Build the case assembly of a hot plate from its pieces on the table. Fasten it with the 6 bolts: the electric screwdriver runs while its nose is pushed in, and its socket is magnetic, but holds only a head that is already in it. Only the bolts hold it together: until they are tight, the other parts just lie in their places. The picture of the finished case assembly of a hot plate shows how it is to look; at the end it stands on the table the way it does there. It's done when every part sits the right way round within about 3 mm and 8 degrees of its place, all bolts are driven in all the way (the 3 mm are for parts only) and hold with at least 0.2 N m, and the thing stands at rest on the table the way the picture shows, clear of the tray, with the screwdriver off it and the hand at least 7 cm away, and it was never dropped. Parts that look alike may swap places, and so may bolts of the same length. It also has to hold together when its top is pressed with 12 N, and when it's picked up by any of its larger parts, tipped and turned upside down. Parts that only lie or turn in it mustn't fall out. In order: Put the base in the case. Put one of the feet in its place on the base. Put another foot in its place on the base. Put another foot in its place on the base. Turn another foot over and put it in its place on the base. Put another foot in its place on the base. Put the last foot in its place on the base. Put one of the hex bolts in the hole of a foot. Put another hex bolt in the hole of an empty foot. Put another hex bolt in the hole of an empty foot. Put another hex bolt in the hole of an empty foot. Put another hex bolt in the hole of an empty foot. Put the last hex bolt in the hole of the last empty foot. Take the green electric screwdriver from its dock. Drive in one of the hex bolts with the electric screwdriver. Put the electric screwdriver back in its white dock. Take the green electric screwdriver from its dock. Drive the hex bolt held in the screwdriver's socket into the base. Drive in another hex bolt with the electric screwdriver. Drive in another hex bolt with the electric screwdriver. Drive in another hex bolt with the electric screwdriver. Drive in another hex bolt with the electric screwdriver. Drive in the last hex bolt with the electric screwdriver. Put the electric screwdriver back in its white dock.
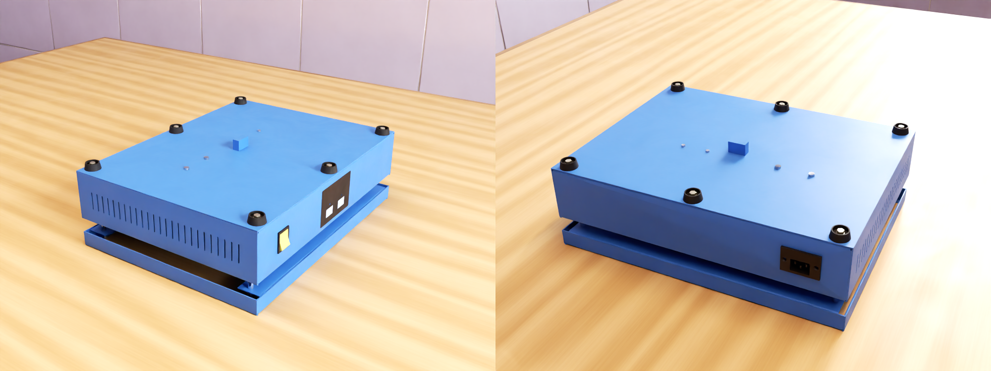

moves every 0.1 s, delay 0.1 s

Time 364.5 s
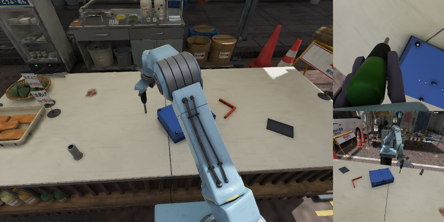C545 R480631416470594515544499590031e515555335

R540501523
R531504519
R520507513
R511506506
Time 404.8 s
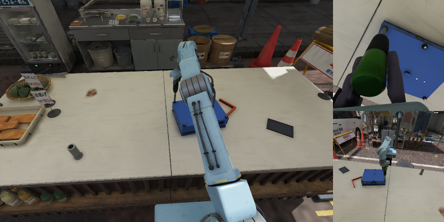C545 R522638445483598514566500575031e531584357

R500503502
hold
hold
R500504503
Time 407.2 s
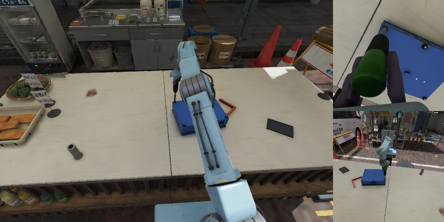C545 R522638445484598515566500575031e530584357

hold
hold
hold
hold
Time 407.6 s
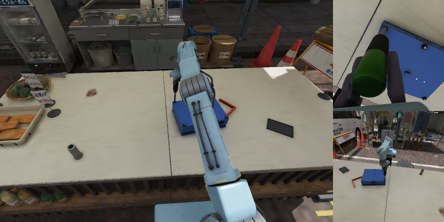C545 R522638445484598515566500575031e530584357

hold
hold
hold
hold
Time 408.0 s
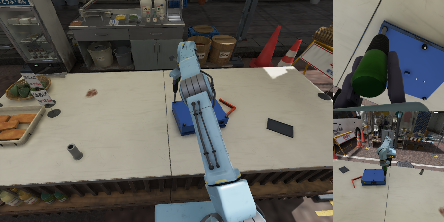C545 R522638445484598514566500575031e530584357

hold
hold
hold
hold
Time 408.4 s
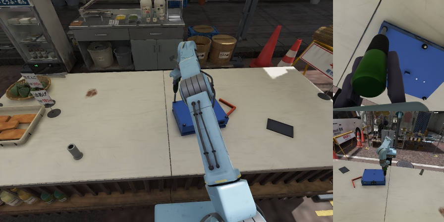C545 R522638445484598515566500575031e530584357

hold
hold
hold
hold
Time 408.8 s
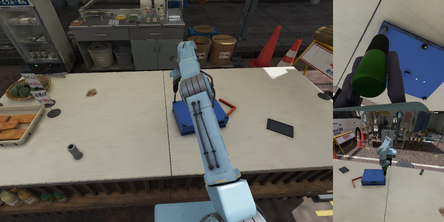C545 R522638445484598515566500575031e530584357

hold
hold
hold
hold
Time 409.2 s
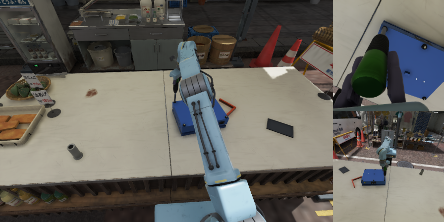C545 R522638445484598515566500575031e530584357

hold
hold
hold
hold
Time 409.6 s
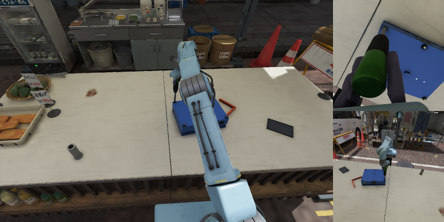C545 R522638445484598515566500575031e530584357

hold
hold
hold
hold
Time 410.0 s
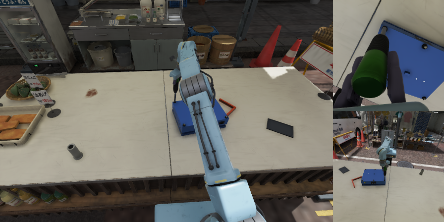C545 R522638445484598515566500575031e530584357

hold
hold
hold
hold
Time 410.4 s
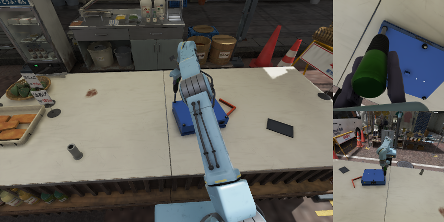C545 R522638445484598515566500575031e530584357

hold
hold
R500503501500501499500
R500501499498501501500
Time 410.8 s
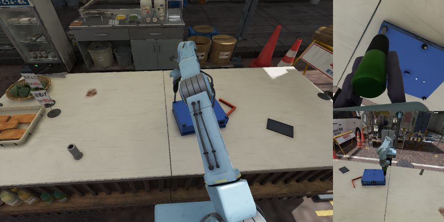C545 R522638445484598515566500575031e530584357

hold
hold
R498501499499500500500
hold
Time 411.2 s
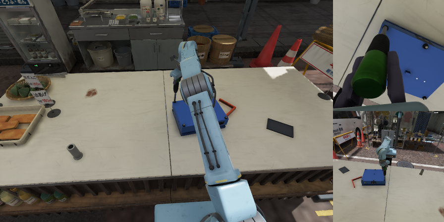C545 R522637445483597514567501574030e531583356

hold
hold
hold
hold
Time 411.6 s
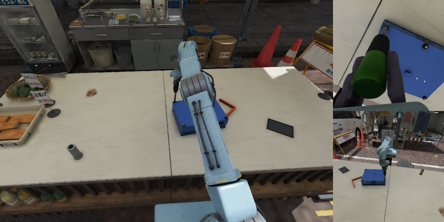C545 R522637445482597514567501574030e531583356

hold
hold
R499502500
hold
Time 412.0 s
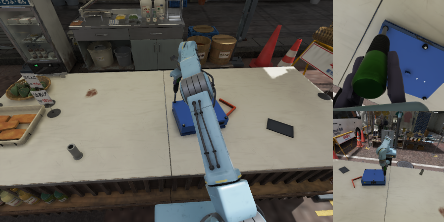C545 R522637445482597514567501574030e531583356

hold
hold
hold
hold
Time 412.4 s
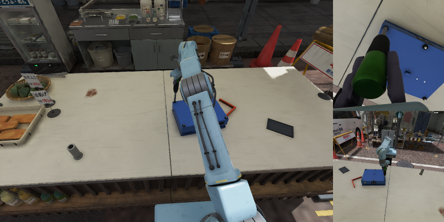C545 R522637445482597514567501574030e531584356

R499501499501500500500
R500501498502500500500
R500501499502500500500
hold
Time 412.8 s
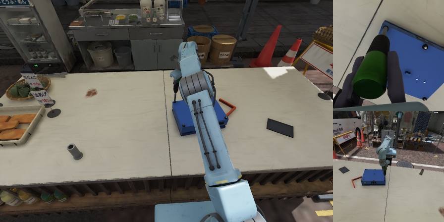C545 R522637444482597516567500575030e530580355

hold
hold
R500502501
hold
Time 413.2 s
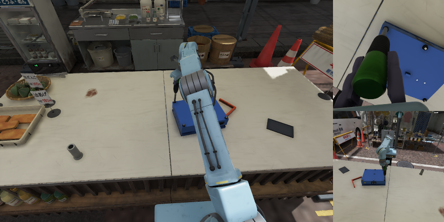C545 R522637444481597517567500575030e530580355

hold
hold
hold
hold
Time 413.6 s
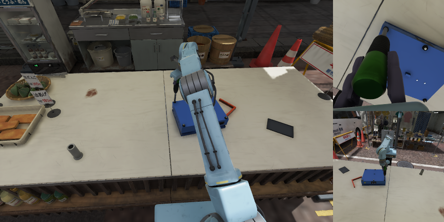C545 R522637444481597517567500575030e530580355

hold
R500501500
R500501500501500500500
hold
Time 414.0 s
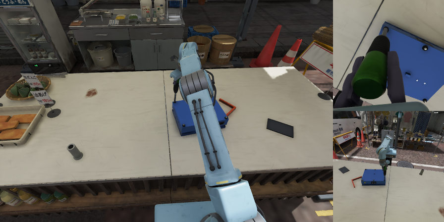C545 R522637444481597517567500575030e530579354

R500500500
hold
hold
hold
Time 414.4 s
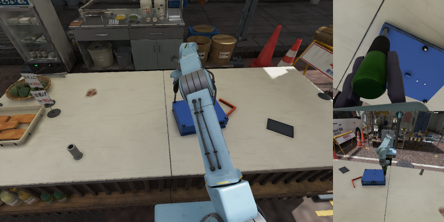C545 R522637444481596518566499575030e529579354

hold
hold
hold
hold
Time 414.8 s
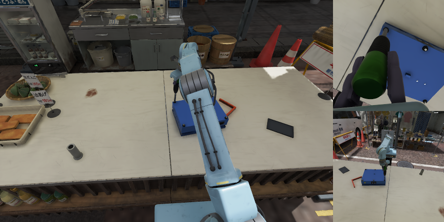C545 R522637444481596518566499575030e529579354

hold
hold
hold
hold
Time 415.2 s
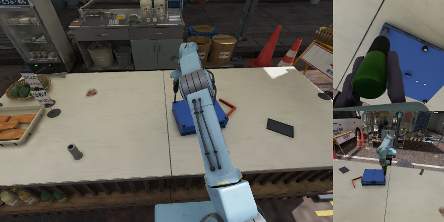C545 R522637444481596518566499575030e529578354

hold
hold
hold
hold
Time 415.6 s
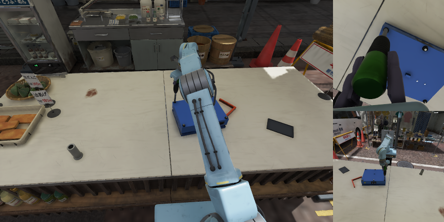C545 R522637444480596518566499575030e529578354

hold
hold
hold
hold
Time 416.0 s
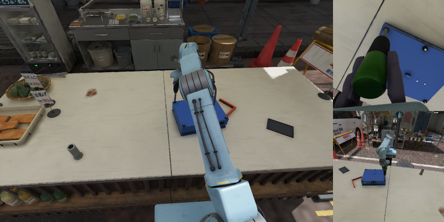C545 R522637444481596518566499575030e529578354

hold
hold
hold
hold
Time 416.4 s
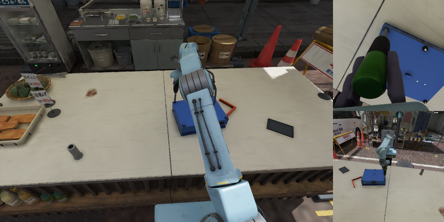C545 R522637444480596518566499575030e529578354

hold
R501502500
R501501500
hold
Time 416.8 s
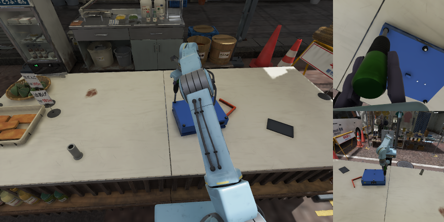C545 R522637444480596518566499575030e529578354

hold
hold
hold
hold
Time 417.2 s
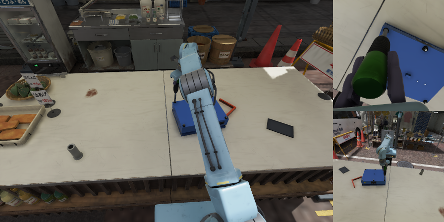C545 R522637444480596518566499575030e529578354

hold
hold
hold
hold
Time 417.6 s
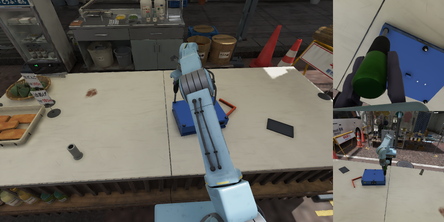C545 R522637444480596518566500575030e530578354

hold
hold
hold
hold
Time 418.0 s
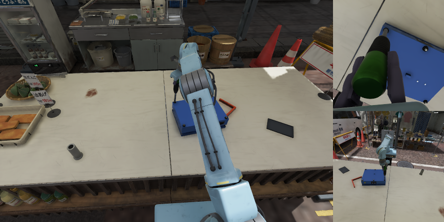C545 R522637444480596518566500575030e530578354

hold
hold
hold
hold
